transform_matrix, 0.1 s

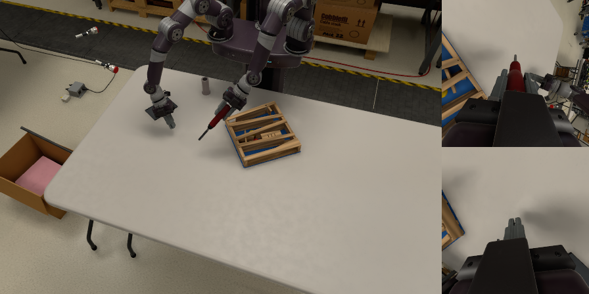R 453 -320 53, 19 41 -89, 32 -88 -34, 2. L 464 -55 219, 43 -52 -73, 0 -81 58, 34. Base. Camera 1487 334 1372, -58 -23 -78, -32 95 -4
right matrix: 0.927 0.322 0.190 0.453 0.223 -0.885 0.409 -0.320 0.300 -0.337 -0.892 0.053; gripper: 0.002
left matrix: 0.902 0.001 0.432 0.464 0.251 -0.815 -0.523 -0.055 0.352 0.580 -0.735 0.219; gripper: 0.034
base: 0.000 0.000 0.000

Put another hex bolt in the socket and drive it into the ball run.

right matrix: 0.969 0.005 0.247 0.473 -0.108 -0.891 0.441 -0.291 0.223 -0.454 -0.863 0.054; gripper: 0.000
left matrix: 0.901 0.001 0.435 0.463 0.254 -0.812 -0.525 -0.055 0.353 0.583 -0.732 0.219; gripper: 0.025
